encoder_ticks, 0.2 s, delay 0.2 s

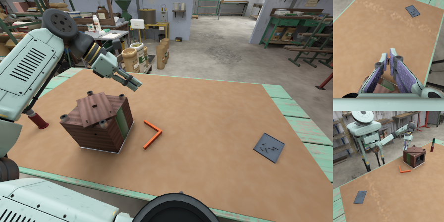R joints -92 102 64 92 41 91 51, 636 206 305, 28 -60 -75, -90 -43 1, 6. Torso joints 584. Base. Head 10 43. Camera 237 14 558, 72 12 -68, 17 -99 0
998,3207,2777,3094,2517,3083,2627,6,584,0,0,2048,2159,2537

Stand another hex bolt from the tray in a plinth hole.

904,3103,2772,3046,2520,3015,2633,5,586,0,0,2048,2159,2537
